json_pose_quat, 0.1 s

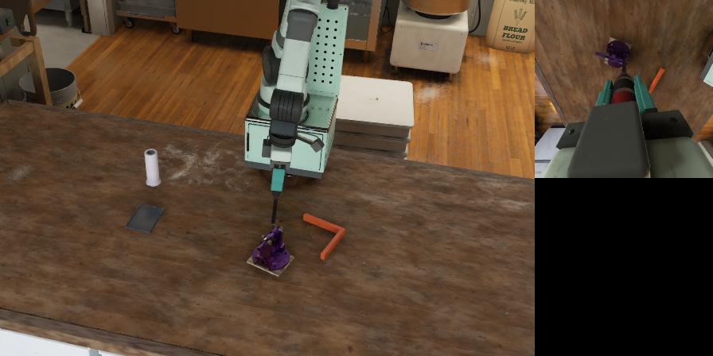R 413 43 261, -1 -7 -100, -98 -19 2, 37. Camera 1693 292 1228, -79 -17 -59, -23 97 3
{"arm": {"position": [0.413, 0.043, 0.261], "rotation": [0.029, 0.771, -0.635, 0.017], "gripper": 0.037}}

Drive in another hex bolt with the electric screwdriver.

{"arm": {"position": [0.405, 0.037, 0.263], "rotation": [0.010, 0.770, -0.638, 0.010], "gripper": 0.000}}
